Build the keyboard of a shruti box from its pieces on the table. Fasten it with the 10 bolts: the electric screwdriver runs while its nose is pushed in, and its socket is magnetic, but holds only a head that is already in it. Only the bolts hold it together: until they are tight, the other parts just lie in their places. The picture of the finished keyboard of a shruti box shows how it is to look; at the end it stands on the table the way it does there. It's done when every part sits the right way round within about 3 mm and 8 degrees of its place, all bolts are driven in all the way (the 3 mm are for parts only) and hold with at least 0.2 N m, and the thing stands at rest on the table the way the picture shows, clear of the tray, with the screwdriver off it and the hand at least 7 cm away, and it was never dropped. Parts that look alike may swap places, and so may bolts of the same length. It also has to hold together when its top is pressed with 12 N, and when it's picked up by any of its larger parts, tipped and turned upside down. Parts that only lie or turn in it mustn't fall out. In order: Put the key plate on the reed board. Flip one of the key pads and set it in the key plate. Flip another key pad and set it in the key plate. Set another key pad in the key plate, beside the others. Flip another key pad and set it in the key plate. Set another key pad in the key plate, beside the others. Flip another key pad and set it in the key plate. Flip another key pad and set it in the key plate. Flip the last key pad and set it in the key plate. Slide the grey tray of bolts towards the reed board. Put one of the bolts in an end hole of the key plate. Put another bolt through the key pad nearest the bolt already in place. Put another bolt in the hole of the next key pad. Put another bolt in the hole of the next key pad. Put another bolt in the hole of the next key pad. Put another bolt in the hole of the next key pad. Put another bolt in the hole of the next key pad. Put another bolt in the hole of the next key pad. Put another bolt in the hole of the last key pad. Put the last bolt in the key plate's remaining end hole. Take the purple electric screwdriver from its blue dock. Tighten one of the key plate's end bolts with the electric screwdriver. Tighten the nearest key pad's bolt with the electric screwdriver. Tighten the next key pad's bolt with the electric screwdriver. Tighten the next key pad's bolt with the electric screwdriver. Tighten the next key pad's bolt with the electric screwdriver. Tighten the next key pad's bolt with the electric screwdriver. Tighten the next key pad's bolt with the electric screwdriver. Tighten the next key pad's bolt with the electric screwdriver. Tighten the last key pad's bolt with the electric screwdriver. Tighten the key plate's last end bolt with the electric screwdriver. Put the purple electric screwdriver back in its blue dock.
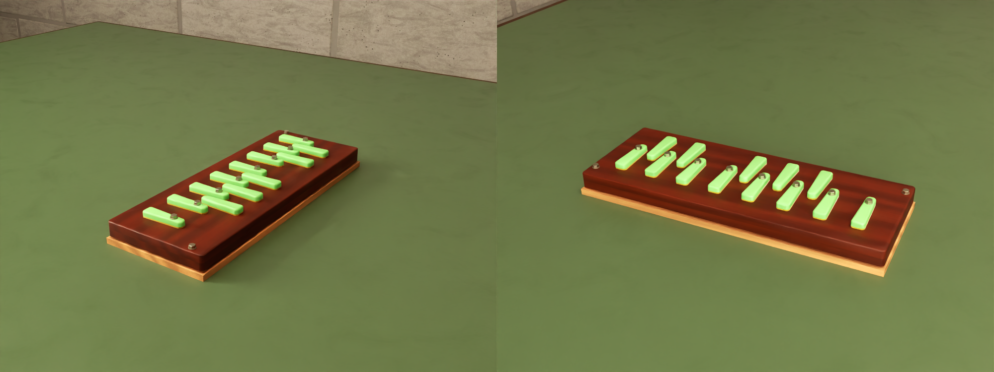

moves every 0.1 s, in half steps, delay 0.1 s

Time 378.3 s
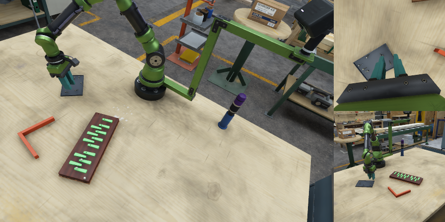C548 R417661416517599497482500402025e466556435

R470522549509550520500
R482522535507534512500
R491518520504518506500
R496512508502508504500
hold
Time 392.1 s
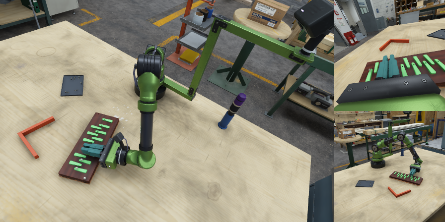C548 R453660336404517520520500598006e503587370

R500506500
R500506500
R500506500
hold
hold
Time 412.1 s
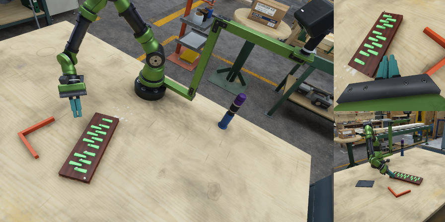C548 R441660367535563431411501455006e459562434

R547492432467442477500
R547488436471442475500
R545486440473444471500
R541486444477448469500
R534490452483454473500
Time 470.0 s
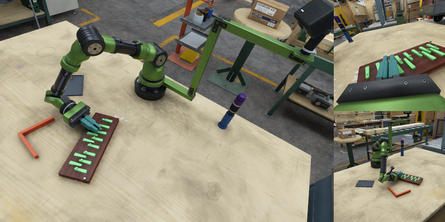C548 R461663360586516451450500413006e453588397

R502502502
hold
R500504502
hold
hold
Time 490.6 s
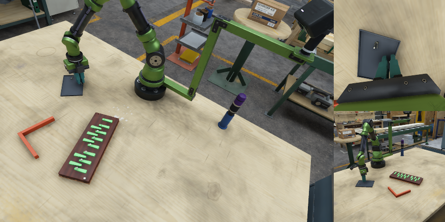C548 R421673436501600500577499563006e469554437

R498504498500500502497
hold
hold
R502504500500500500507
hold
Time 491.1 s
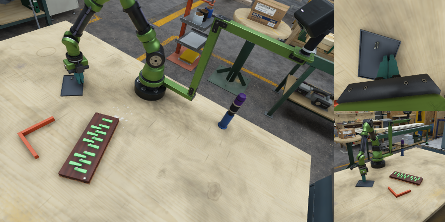C548 R420673436500600500577500564005e469554437

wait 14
R500504500
R500502500
R498502498
R492500494
R488500491
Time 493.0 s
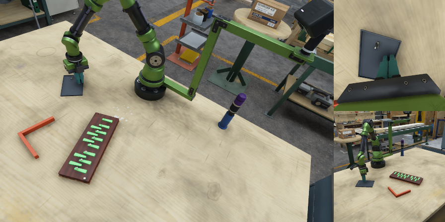C548 R420673436500600500577500563006e469554437

R490504490
R496506494500500500515
R498506498500500500507
hold
hold
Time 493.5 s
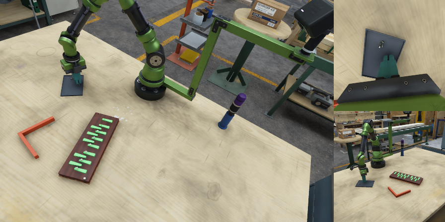C548 R418672434500600500577500563003e468555436

hold
R500502500500500500497
hold
R500500500
R500496500500500500512
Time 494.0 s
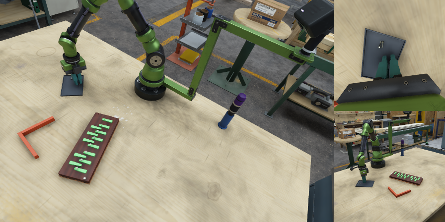C548 R418673434500600500577500564010e467555436

R498488502
R500482504
R498484502
R498490502
hold
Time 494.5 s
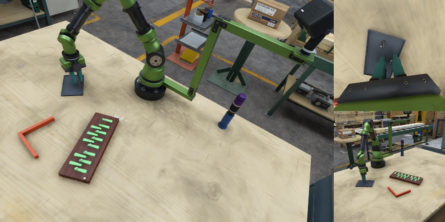C548 R418670435500600500577500564022e469554436

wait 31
R500500500500500500488
hold
R502500500500504500500
R502502500500514500500
R502504502500524500500
R504508504500530500500
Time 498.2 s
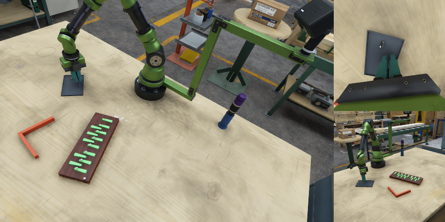C548 R418670435500600500582500558010e469554436

R504512504500532500500
R504514502500524500500
R502514502500514500500
R500512502
R500508500500502500500
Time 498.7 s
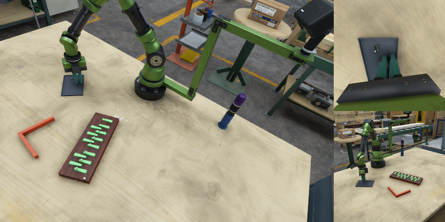C548 R419673436500600500592500539010e467555435

R500504500
R500504500
R500504500500500500490
hold
hold
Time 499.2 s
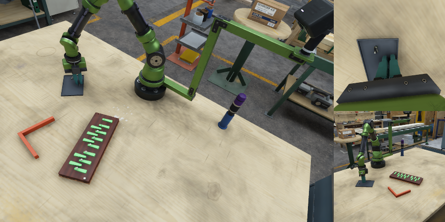C548 R419674436500600500592500538006e467555435

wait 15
R502502500
hold
R504494496500504500500
R508484490502512500500
R513470475502526500500
R520462461504544502500
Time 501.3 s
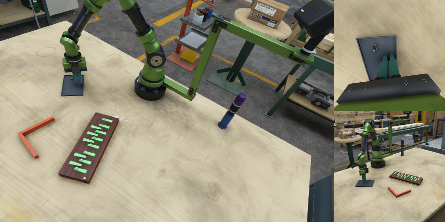C548 R420670433500600501596500528006e471553433

R526464449508560502500
R529470441512568499500
R531480438516570497500
R529486437518570495500
R529492439522570491500
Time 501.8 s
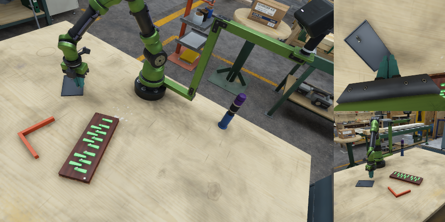C548 R428663417504599513594500467006e480551421

R529494441523570487500
R533496440523568483500
R539496438523566477500
R543498436523564473500
R547498438521564469500
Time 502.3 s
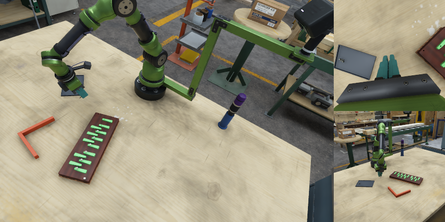C548 R437661402530592523561500421006e477557409

R549496440516562463500
R549494444512558457500
R550494446508556454500
R548494448506556452500
R546490448500554450500
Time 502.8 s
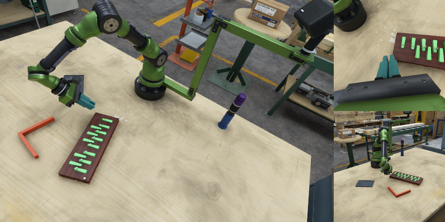C548 R450660386572570506508500400006e466568401

R542486446494554450500
R538484446490552450500
R532484450486550453500
R524492459484540461500
R515502469487530471500
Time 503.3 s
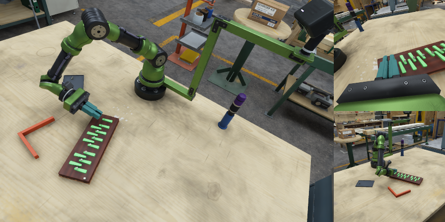C548 R461657371587526459458500409006e455578404

R509512482491518484500
R504518492498508494500
R502514496500502498500
R500508498
hold
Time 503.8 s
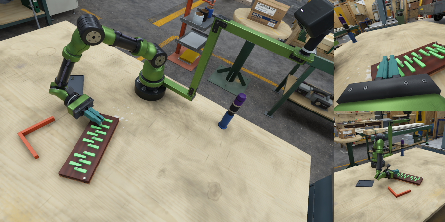C548 R462660368585517451450501413006e452582403

hold
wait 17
R500502502
hold
R500504502
R500506500
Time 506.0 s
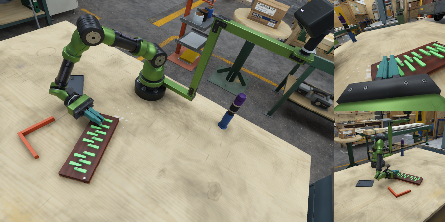C548 R462660368585518451450500413006e452583403

R500506500
R500504500
hold
hold
hold
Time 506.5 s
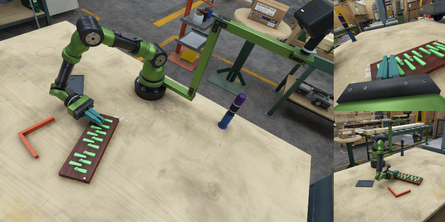C548 R462661368585518451450500413006e451584403

hold
hold
hold
hold
hold
